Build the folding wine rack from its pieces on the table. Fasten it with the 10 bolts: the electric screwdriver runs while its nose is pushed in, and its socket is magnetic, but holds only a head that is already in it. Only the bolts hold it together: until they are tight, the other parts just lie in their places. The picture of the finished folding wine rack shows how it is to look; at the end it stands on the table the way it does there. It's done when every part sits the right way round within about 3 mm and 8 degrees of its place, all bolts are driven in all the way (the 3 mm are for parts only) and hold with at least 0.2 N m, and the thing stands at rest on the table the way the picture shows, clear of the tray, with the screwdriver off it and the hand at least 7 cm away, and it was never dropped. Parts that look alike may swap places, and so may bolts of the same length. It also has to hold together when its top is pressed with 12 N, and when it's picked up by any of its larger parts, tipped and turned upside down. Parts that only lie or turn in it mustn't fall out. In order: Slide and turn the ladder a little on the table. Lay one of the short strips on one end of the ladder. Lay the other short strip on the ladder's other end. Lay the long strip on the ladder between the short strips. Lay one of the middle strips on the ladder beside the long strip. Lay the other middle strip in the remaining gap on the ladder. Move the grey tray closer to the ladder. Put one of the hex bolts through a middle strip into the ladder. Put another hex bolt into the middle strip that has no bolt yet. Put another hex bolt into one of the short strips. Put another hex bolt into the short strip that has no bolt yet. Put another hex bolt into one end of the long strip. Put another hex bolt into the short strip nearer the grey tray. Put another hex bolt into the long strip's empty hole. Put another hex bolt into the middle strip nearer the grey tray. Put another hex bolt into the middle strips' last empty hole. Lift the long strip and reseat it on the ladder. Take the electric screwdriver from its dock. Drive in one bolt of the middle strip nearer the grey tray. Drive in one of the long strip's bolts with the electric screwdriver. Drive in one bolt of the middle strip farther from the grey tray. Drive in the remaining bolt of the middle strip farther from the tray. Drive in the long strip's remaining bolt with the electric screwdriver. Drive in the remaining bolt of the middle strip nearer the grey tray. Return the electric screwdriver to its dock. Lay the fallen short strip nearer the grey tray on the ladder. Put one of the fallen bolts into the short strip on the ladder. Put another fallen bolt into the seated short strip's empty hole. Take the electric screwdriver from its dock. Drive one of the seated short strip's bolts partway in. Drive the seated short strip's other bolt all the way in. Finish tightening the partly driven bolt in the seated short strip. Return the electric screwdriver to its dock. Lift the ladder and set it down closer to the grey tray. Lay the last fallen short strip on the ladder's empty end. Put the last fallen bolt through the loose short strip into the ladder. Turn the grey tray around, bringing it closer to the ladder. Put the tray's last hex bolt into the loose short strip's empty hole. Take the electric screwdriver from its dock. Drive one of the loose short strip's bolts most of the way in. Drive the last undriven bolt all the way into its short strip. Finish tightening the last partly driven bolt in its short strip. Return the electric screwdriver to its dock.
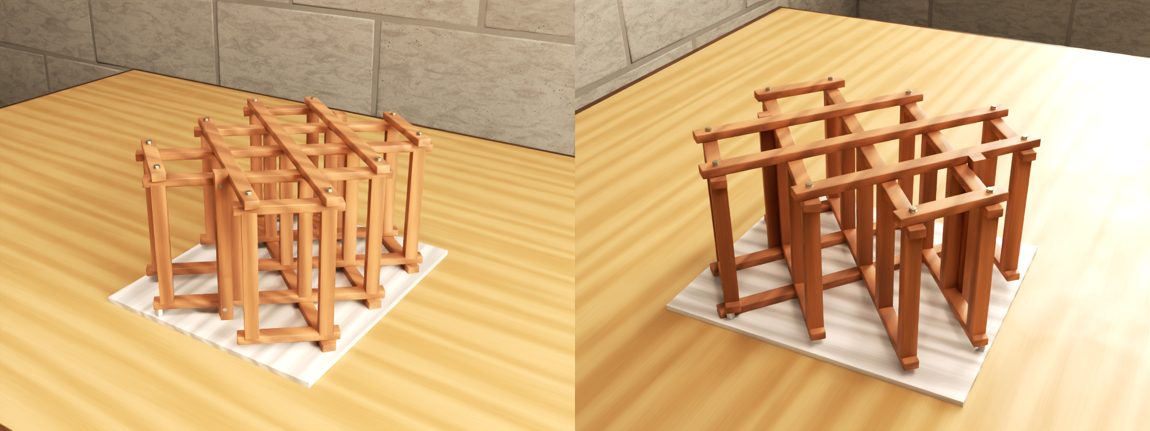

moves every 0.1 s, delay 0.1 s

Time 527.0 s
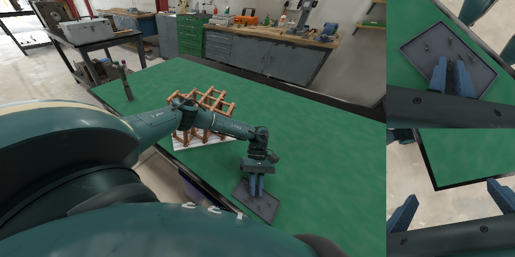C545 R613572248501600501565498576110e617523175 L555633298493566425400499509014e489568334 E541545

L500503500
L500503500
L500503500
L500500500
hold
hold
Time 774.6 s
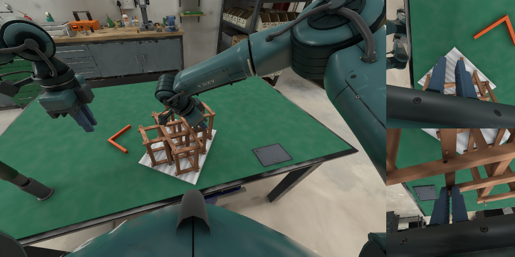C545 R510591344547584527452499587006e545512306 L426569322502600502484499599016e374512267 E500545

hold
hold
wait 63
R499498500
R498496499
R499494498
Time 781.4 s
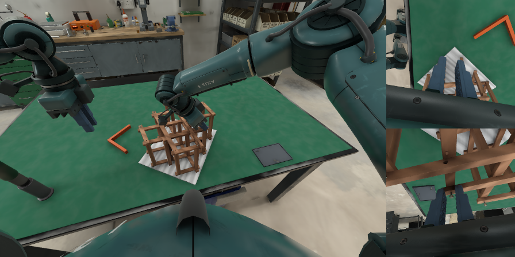C545 R510592344546584527452499587016e545512306 L426569322502600502484499599016e374512267 E500545

R501492497
R510496498499501506500
R521503499499502515500
R532511501499504521500
R539517502498505522500e569504493
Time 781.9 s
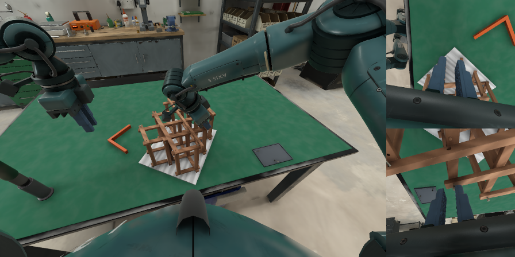C545 R514589344538589526453494588016e555509305 L426570322502600502483499599016e375512267 E500545

R549525505497505521500
R554531510496506520500
R557538513495507519500
R547530508494506520500
R541515500495505520500
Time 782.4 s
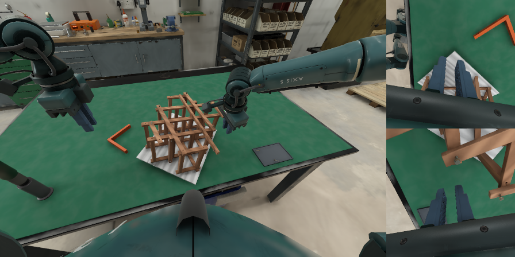C545 R532596344504598521464482592016e591515298 L426569322502600502484499599016e374512267 E500545

R540514501495505521500
R542517503494505521500e540527469
R542516503493504521500
R541514502493504521500
R542515502492504521500
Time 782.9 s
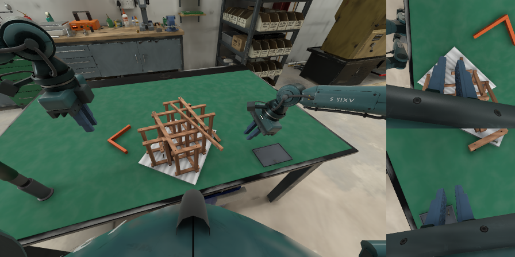C545 R554607345468594512480481596016e614531282 L426569322502600502484499599016e374512267 E500545

R541517503492504520500
R538520503491503520500
R533521502491502519500
R528521502491502519500
R522521501492502516500
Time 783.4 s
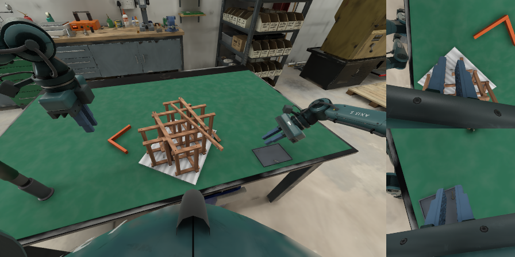C545 R577618346433575502494492599016e617546278 L426570322502600502484499599016e374512267 E500545

R512522501496501509500
R504519501
R500513500
R499507500
hold
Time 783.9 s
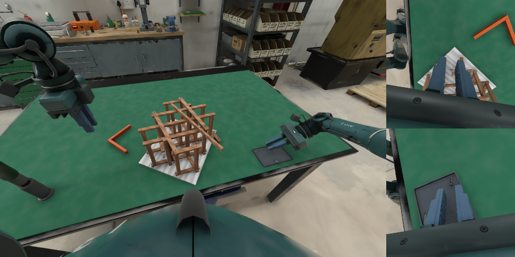C545 R583628346423563498496498600016e610558284 L426570322502600502483499599016e374512267 E500545

hold
hold
R500500500
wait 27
R499500500500500500496
R496500500
